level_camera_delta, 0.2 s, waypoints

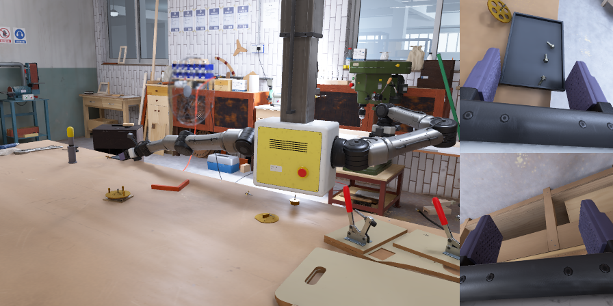R 729 386 1881, -6 100 -5, 65 0 -76, 93. L -588 533 2266, -78 37 50, 54 0 84, 78. Base. Camera 557, 0 22 98, 100 -1 0

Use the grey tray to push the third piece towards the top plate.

R500499501 L500493499502500503490 B500500500
